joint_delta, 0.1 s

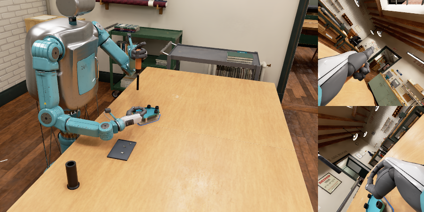R joints 8 12 -3 90 115 -51 -4, 479 -104 139, 0 98 18, 100 0 3, 0, tips 19 41 105, 20 54 107, 7 45 63. L joints 51 10 -46 115 42 -33 97, 445 -141 420, -23 -97 12, -97 22 -5, 0, tips 66 -94 79, 22 -36 64, 5 -34 61. Torso joints 280. Base. Camera 862 -1297 783, -21 87 -45, 97 25 4

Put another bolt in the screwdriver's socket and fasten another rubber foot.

R490496499511505520481500t501504498i501496498m500500500 L473460491456446520488500t498499500i500496495m500494493
